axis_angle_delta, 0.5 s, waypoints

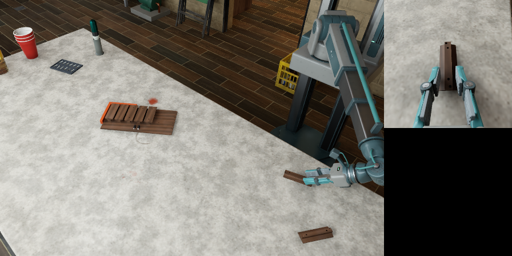R 664 280 27, 25 -78 -57, -95 -31 0, 26. Base. Camera 1471 478 936, -53 -51 -68, -69 72 0

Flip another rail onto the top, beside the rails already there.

position: 0.0 0.0 0.0; rotation: 0.98 -0.18 0.10 0.1; gripper: 0.0
base: 0.0 0.0 0.0
